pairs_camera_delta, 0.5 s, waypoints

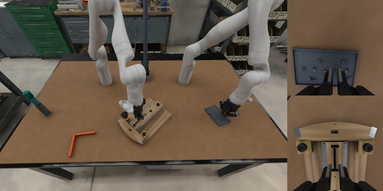R -37 119 755, 2 66 75, -71 -52 48, 14. L 524 118 845, 0 65 76, 43 69 -59, 8. Camera 772, 0 -65 -76

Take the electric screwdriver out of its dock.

R: position x=-156 y=-54 z=-30 rotation rx=+0.9 ry=+21.9 rz=+25.2 grip=+48 | L: grip=+1
